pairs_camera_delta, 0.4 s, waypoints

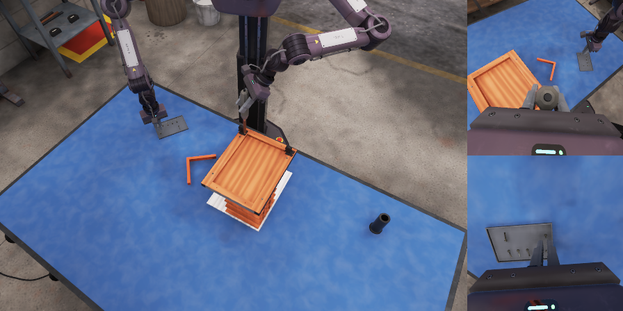R -353 -132 1497, 4 56 83, -91 36 -20, 7. L 27 -178 1139, -54 61 59, -28 -78 55, 29. Base. Camera 1186, -4 -56 -83

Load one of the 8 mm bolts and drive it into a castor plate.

R: position x=-1 y=+0 z=-1 grip=+1 | L: position x=-1 y=+3 z=+8 rotation rx=+0.7 ry=+0.5 rz=-0.2 grip=-29 | base forward=+0 left=+0 turn_left=+0.0
